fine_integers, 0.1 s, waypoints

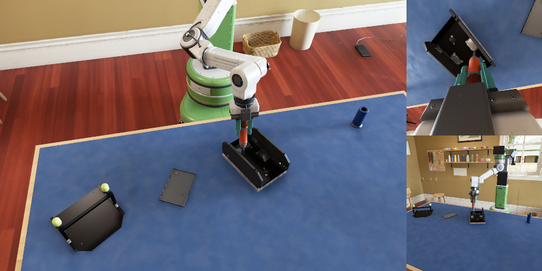R 913 -129 935, 17 3 -98, -9 -99 -5, 30. Base. Camera 1664 -425 1819, -65 13 -75, 19 98 0
91269,-12906,93525,-30854,1510,-2617,2983,0,0,0

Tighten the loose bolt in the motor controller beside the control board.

92458,-12577,93598,-31261,1511,-1462,0,-15,22,0
